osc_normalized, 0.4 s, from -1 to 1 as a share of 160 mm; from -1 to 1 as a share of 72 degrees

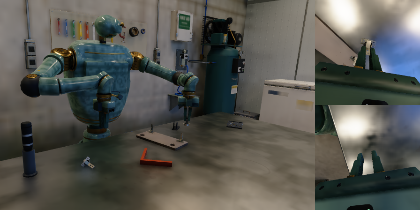R 392 -165 109, 0 -1 -100, 99 16 0, 22. L 544 260 110, -1 0 -100, 69 72 -1, 10. Base. Camera 1355 -698 447, -72 66 -21, 66 75 4

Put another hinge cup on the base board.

[0.000, 0.000, 0.000, 0.000, 0.000, 0.000, 0.59, 0.190, -0.500, 0.030, 0.003, 0.001, -0.243, 0.99, 0.000, 0.000, 0.000]
